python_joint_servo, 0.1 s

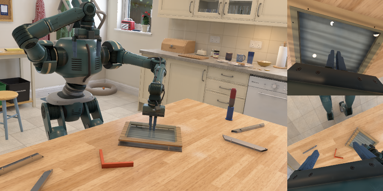R joints 117 31 -70 104 -57 115 -96, 336 -108 415, 0 0 -100, 0 100 0, 110. L joints 86 28 -101 74 90 -77 3, 548 160 60, -1 0 -100, -69 -73 1, 8. Torso joints 344. Base. Camera 1543 -730 614, -74 61 -28, 62 78 7
right.servo_j([2.039, 0.548, -1.224, 1.816, -0.987, 1.999, -1.670])
right.gripper.move(0.110)
left.servo_j([1.502, 0.489, -1.758, 1.290, 1.579, -1.347, 0.049])
left.gripper.move(0.008)
torso.move(0.344)
base.move(0.000, 0.000, 0.000)

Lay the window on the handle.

right.servo_j([2.040, 0.550, -1.223, 1.819, -0.986, 1.999, -1.667])
left.servo_j([1.502, 0.493, -1.759, 1.301, 1.570, -1.342, 0.058])
left.gripper.move(0.000)
